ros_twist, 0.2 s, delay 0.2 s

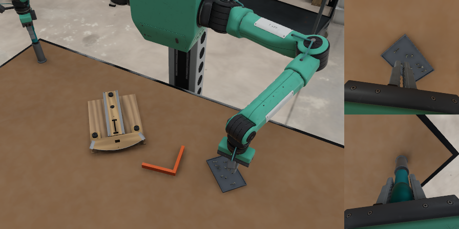R 345 -612 160, 0 0 -100, -64 -77 0, 34. L 564 511 83, 0 1 -100, -6 -100 -1, 6. Base. Camera 1224 630 1034, -60 -33 -73, -47 88 0

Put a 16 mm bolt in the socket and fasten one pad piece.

right_twist: {linear: {x: 0.000, y: 0.000, z: 0.000}, angular: {x: 0.00, y: 0.00, z: 0.00}}
right_gripper: {position: 0.001}
left_twist: {linear: {x: 0.016, y: 0.009, z: -0.017}, angular: {x: 0.00, y: -0.01, z: 1.31}}
left_gripper: {position: 0.008}
cmd_vel: {linear: {x: 0.000, y: 0.000}, angular: {z: 0.00}}
